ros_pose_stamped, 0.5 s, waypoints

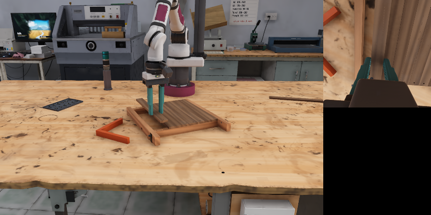R 470 -89 68, -2 -1 -100, -43 90 0, 26. Camera 1350 -32 384, -94 -4 -33, -4 100 -1
pose: {position: {x: 0.4701, y: -0.0887, z: 0.0680}, orientation: {x: 0.220, y: -0.975, z: 0.001, w: 0.008}}
gripper: {position: 0.0262}

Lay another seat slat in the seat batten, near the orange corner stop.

pose: {position: {x: 0.4733, y: -0.0851, z: 0.0551}, orientation: {x: 0.219, y: -0.976, z: 0.001, w: 0.002}}
gripper: {position: 0.0203}
